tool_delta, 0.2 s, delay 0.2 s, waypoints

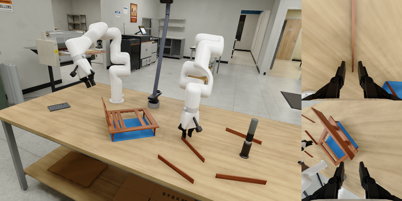R -366 367 1120, 41 89 -19, -81 45 38, 36. L 245 579 921, 0 100 0, -92 0 -38, 30. Camera 646, 2 38 92, 100 -5 0

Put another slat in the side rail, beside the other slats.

R500500500 L500500502500500500500
